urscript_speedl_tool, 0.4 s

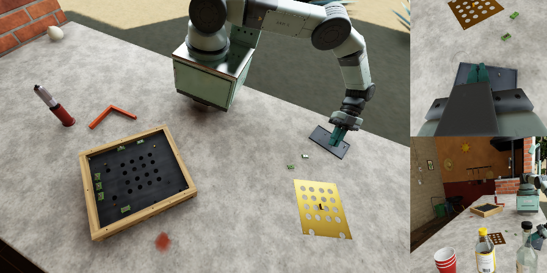R 567 614 388, -34 62 -71, -90 0 43, 6. Camera 644, 5 84 54, 100 -6 0

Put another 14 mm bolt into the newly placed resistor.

speedl(in_tool([0.137, 0.112, 0.003, -0.20, -0.14, -0.24]), a=5)
rq_move(255)
